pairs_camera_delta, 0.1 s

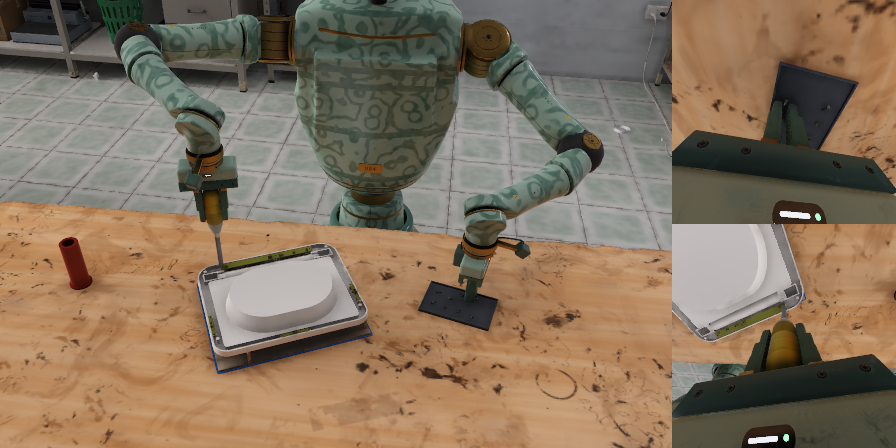R -246 -20 1267, 0 80 60, -99 9 -11, 33. L 287 148 1333, 0 80 61, -39 56 -73, 8. Base. Camera 937, 0 -80 -60

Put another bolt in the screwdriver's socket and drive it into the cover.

R: position x=+0 y=-1 z=+0 rotation rx=+0.3 ry=-0.1 rz=+0.1 grip=-33 | L: position x=+1 y=+1 z=+0 rotation rx=-0.1 ry=+0.0 rz=+0.0 grip=+1 | base forward=+0 left=+0 turn_left=+0.0
